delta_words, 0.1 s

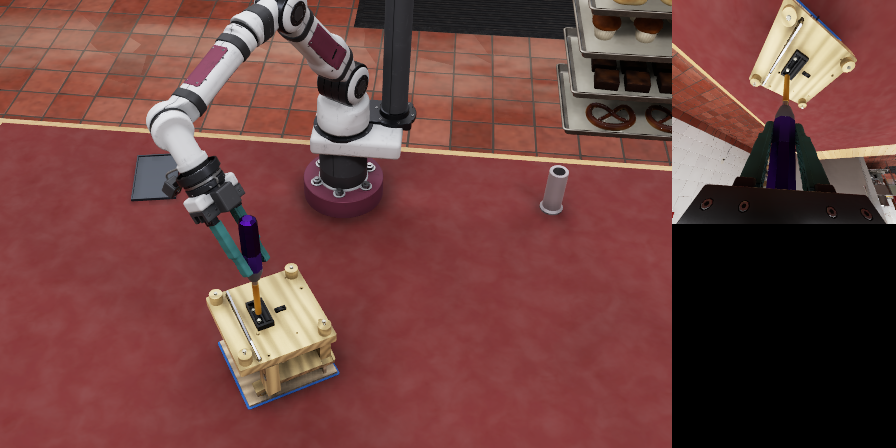R -138 949 888, 46 82 -35, 61 0 79, 29. Camera 1224, -1 70 71, 100 1 0

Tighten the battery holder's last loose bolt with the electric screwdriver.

R down 2 away 1 tipaway 0 close 29
